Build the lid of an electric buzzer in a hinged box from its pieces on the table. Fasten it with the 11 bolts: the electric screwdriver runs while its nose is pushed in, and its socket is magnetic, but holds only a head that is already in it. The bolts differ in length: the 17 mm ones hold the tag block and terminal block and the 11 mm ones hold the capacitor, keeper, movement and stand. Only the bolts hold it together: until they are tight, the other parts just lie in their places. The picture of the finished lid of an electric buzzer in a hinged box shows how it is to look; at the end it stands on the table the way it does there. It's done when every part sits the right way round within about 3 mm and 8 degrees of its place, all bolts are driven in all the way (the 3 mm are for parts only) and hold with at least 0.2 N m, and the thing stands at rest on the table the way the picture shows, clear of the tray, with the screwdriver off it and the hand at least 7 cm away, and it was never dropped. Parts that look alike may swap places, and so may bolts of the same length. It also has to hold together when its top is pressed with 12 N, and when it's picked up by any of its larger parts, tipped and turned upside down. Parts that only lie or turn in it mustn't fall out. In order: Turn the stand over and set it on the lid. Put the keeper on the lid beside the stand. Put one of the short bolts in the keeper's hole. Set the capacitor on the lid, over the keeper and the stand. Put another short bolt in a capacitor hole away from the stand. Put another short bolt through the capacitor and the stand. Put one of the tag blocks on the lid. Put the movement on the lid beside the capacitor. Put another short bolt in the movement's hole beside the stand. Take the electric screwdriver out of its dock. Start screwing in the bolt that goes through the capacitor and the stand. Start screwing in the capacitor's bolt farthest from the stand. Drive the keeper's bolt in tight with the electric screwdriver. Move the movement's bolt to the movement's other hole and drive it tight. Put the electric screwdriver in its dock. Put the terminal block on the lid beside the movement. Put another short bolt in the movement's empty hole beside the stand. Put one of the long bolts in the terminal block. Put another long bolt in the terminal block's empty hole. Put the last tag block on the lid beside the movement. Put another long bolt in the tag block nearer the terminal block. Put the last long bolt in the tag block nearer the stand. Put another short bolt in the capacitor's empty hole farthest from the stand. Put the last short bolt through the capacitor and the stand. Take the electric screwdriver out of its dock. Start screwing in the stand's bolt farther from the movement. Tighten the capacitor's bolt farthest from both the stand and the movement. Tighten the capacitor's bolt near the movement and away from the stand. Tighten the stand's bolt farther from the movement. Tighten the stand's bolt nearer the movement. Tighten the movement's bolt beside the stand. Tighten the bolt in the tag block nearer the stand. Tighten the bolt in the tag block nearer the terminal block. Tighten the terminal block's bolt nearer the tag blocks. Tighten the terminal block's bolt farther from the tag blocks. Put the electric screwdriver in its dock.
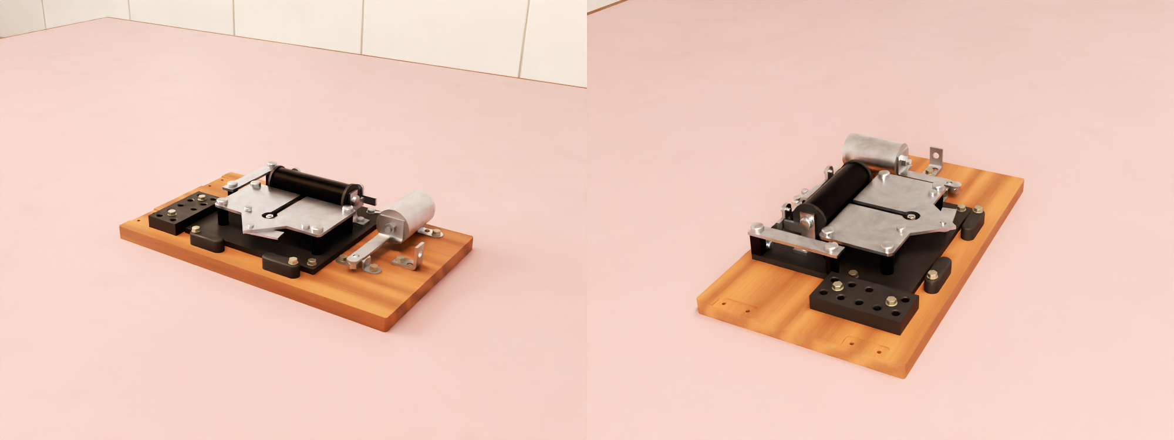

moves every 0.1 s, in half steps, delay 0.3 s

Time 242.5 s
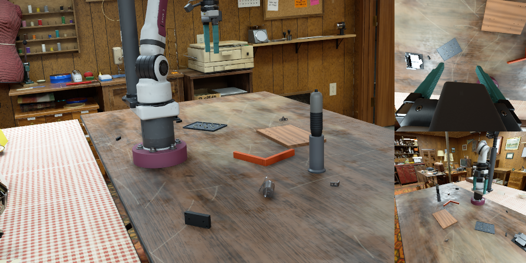C515 R512540688501600499531499405080

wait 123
R504496502
R510494507502500499480
R526506515502500496500
R544522522502500493500
R555538527501500492500
R560550531503500490500
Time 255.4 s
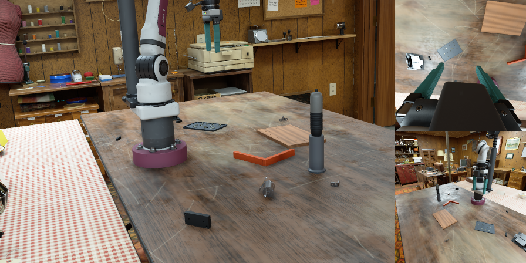C515 R513540689501600500531500405080

R564560530505500489500
R566564529506500491500
R566564526504500492500
R568564525503500490500
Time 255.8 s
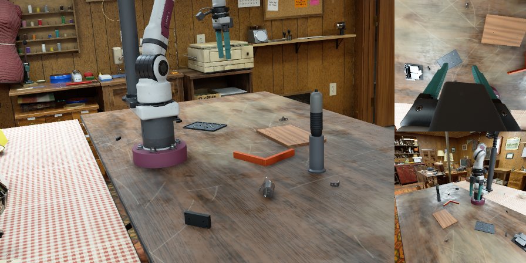C515 R525549695507600501531499405060

R571564522505500489500
R575564522505500489500
R574564523505500489500
R569564523506500491500
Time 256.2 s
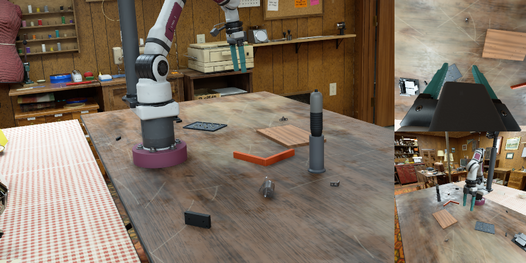C515 R538561700511599502531499405060

R571564522506500491500
R571564519503500490500
R569566516503500490500
R568566515504500492500
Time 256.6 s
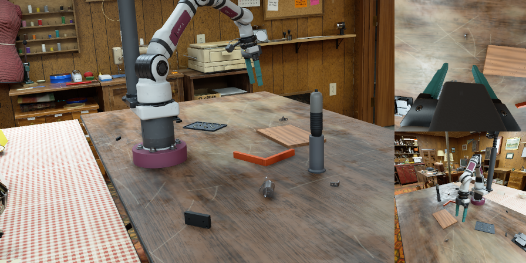C515 R555577705517598505531499405060

R565564511504502492500
R562562509504500492500
R552554506504500492500
R540544503502500493500
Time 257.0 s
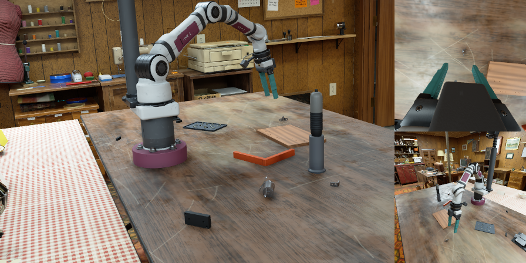C515 R568589708522597506531499405060

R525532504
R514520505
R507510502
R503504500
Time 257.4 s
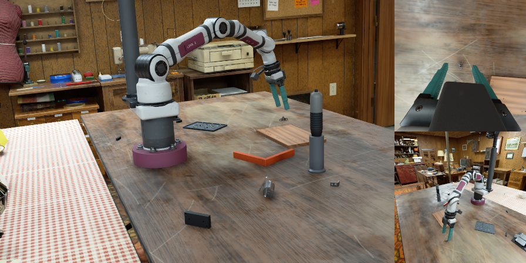C515 R579601709526596507531499405060

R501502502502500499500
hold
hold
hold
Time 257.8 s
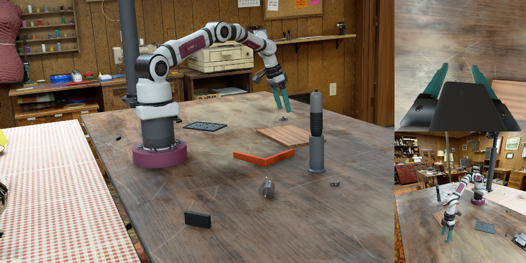C515 R581604710526596508531499405060

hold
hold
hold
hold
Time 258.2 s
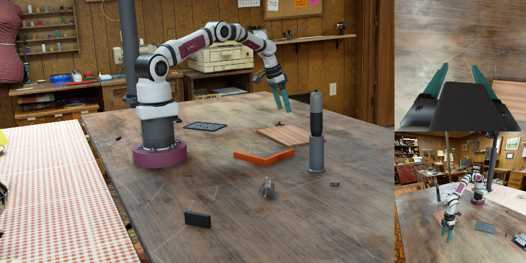C515 R581604710527596508531499405060

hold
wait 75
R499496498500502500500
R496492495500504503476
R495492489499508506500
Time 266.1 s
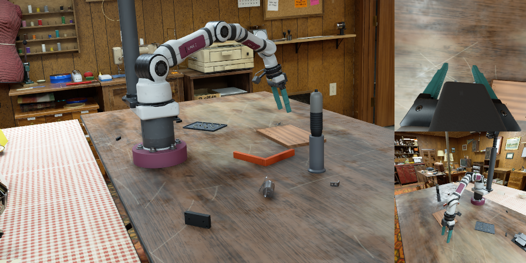C515 R581604710527596508531499405060

R493494483500516507500
R492496479500522510500
R490498473499526513500
R486502471499528513500
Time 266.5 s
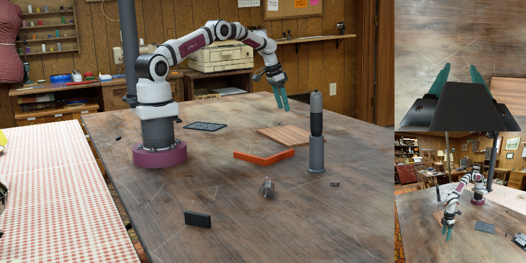C515 R580602708525597507526500404042

R485506469499528513500
R485508469498530514500
R484508472499530516500
R484510472499528516500
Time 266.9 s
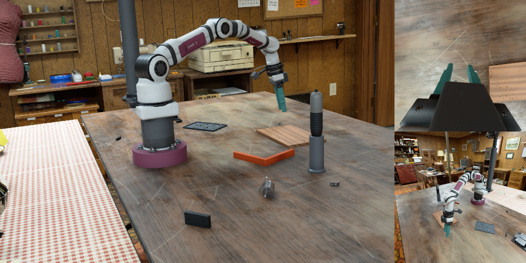C515 R577602703517598503507502400036

R486512471499526513500
R487512475498524511500
R489510481499520508500
R492510486500514507500
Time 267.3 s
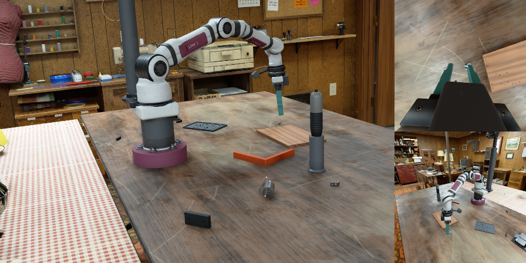C515 R574604696507600500485501401036

R495508489501508504500
R496506495500504503500
hold
hold
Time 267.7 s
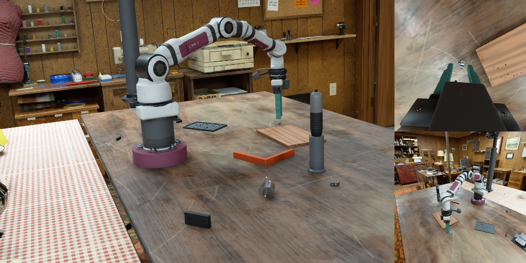C515 R573606692501600499472500404036

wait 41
R500502500
R500506500
R498510501
R498516501
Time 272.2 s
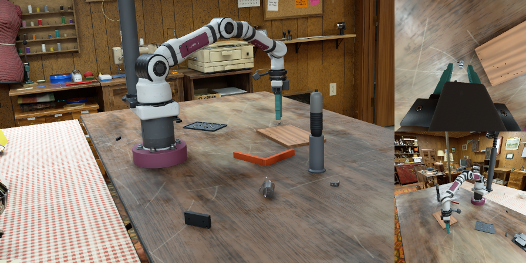C515 R572607692500600499471499404036

R498520501
R500518500
R500516500
R500510500
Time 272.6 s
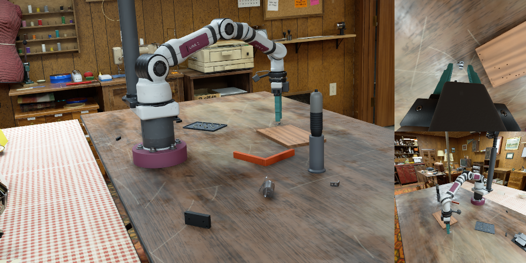C515 R572609692500600499471499404036

R498506501
hold
hold
R503500500500500500479
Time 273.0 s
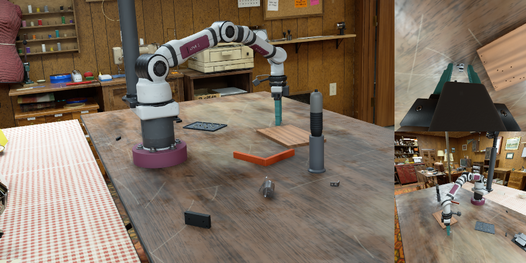C515 R572612692500600499471499404036

hold
R500500500
hold
hold
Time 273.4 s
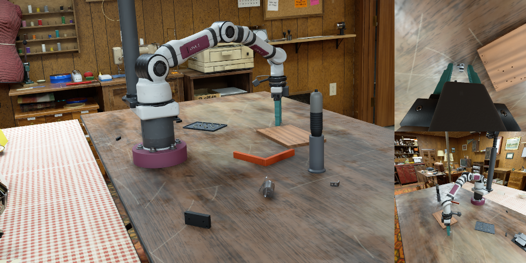C515 R572613693500600499471499404036

hold
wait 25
R500496500
R499494498
R499492498500506500500
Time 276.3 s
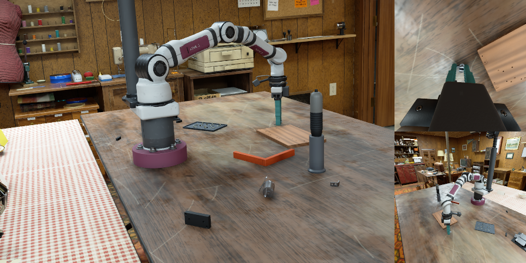C515 R572613693500600499471499404018

R498490501500512500500
R500492503501520502500
R498496501502528503500
R498498501502532503500
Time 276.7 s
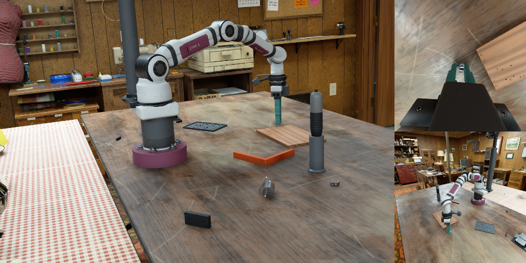C515 R572611692500600499468499405018

R500498503501532502500
R500500503501532502500
R498500501504532502500
R498498501504534502500
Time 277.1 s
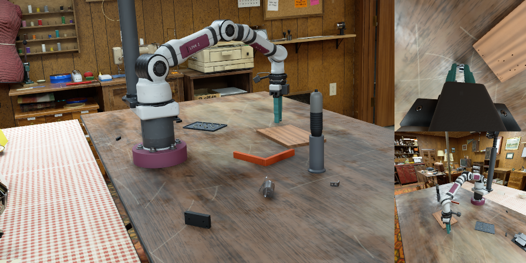C515 R572610693498600501449500414018

R497498502501534502500
R497500502501532502500
R498502501502530503500
R500504500501520502500
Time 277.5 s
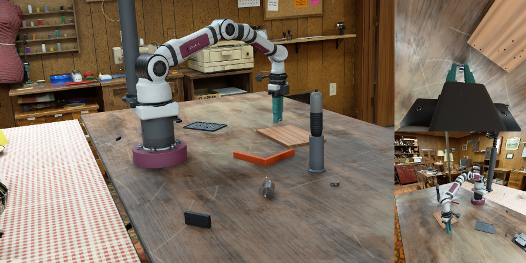C515 R572610693497600503429500429018

R500508503500510500500
R500510503
R500510500
hold
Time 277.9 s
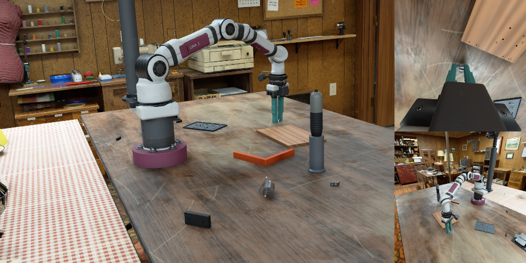C515 R571611693497600505418500443018

R502502499500500500510
hold
R500500500
hold
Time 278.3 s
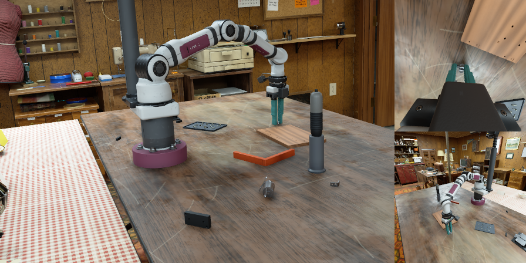C515 R571613694497600505417500444018

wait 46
R500498500
R500492500
R500484500
R500476500
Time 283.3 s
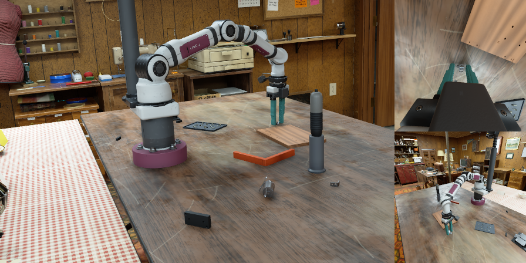C515 R571613694497600505417500444028

R500476497506500505500
R502482496517500513500
R501488494525502517500
R499492496529502519500
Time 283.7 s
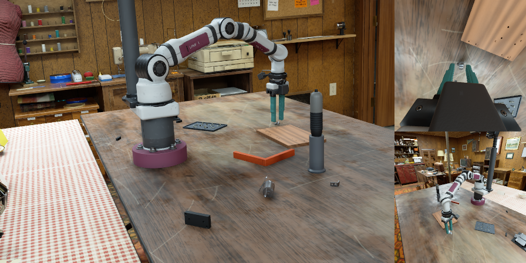C515 R571609694496600505417500444028

R502496496530500520510
R502496496529500519500
R501498494529500519500
R502496493530500520500
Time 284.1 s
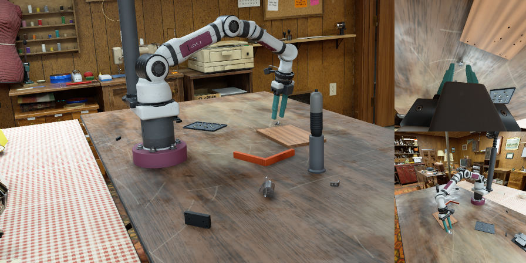C515 R572606692484596523417500445028

R502498493530500520500
R501498494529500519500
R501498494529502519500
R504498492529502519500
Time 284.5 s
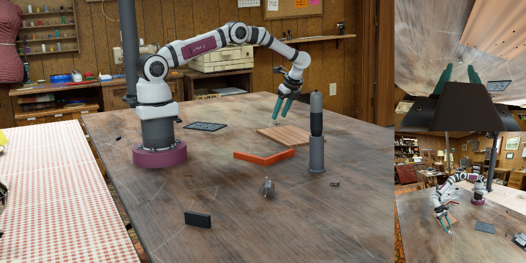C515 R572605691471585543417500445038

R504498495525500517500
R502500496519500513500
R500500497514500509500
R502500499508500507500
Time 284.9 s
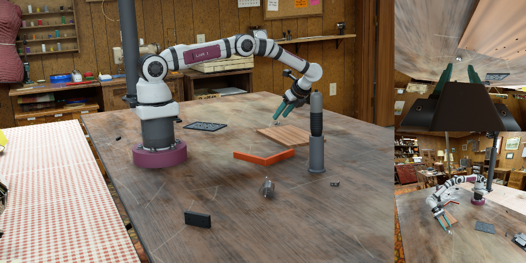C515 R573605689462572558416500445038

R500502500504500505500
R500502500
hold
hold
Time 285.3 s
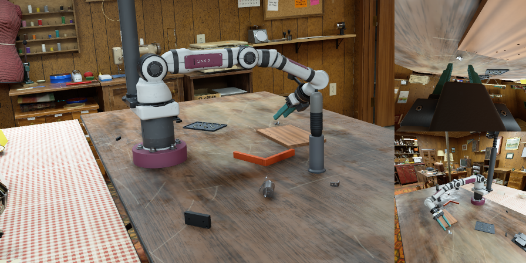C515 R573605689457562565417499445038

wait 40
R498502501502500499491
R498506504
R495512506
R493522508
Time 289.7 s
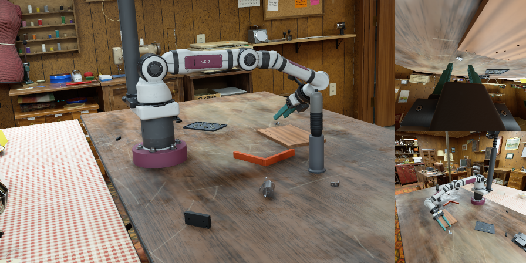C515 R573605689456561566417499445038

R494524509
R496520508
R496514505
R500510503
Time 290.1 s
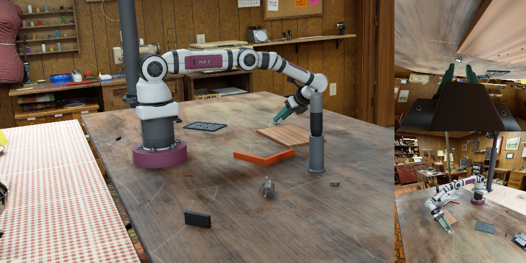C515 R572608690456561566417500445029

hold
R500502500
R500500500500502500480
hold
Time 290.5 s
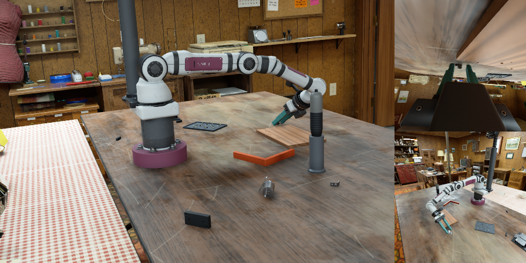C515 R572611691456561566417500445029

R500500500
hold
hold
hold
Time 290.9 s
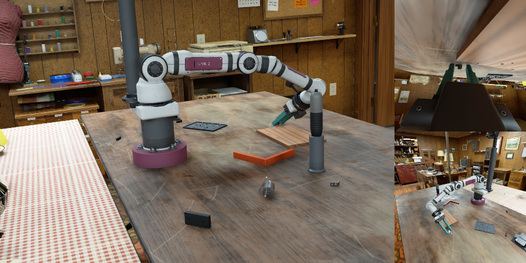C515 R572611691457561566416500446025

R500500500500500500497
R500500500500500500506
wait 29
R500494500
R500490500500498500500
R500488500502494493500
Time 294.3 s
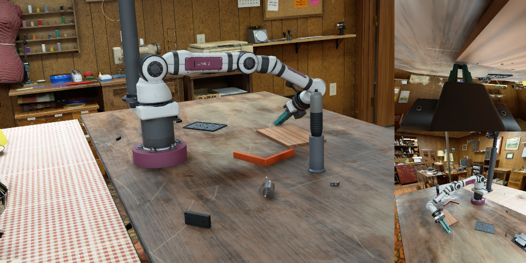C515 R572611691457561566416500446011

R500490500506488488500
R500494500509482481500
R498498501511478477500
R500498500511478475500
